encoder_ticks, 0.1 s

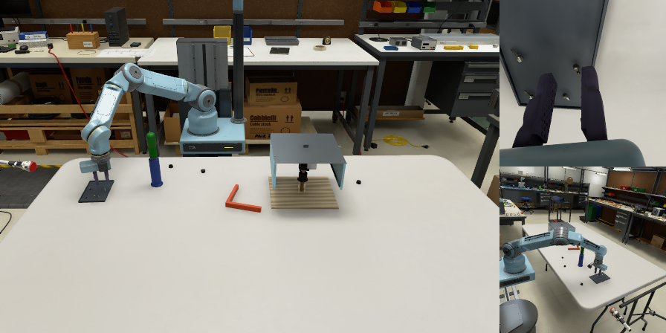R joints 52 61 41 70 -61 74 -49, 603 -337 42, 0 0 -100, -36 93 0, 25. Torso joints 431. Base. Camera 1882 163 811, -87 4 -49, 4 100 1
2637,2740,2518,2850,1356,2896,1490,25,431,0,0,2048

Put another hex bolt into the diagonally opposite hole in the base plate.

2638,2741,2518,2850,1355,2895,1485,18,431,0,0,2048
